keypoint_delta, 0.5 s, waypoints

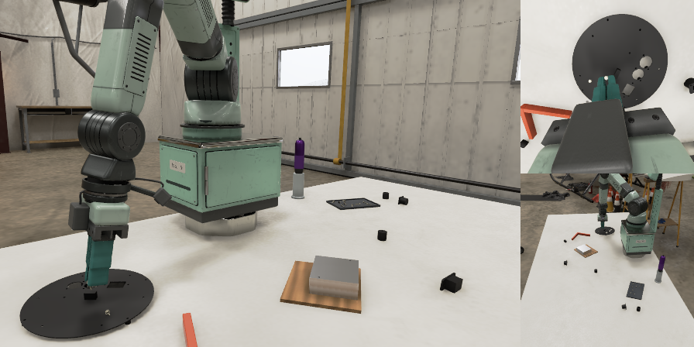R -252 273 553, -13 99 -9, -61 0 79, 6. Camera 1091, 0 19 98, 100 -2 0

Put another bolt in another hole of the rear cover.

R454517525480497498490497490
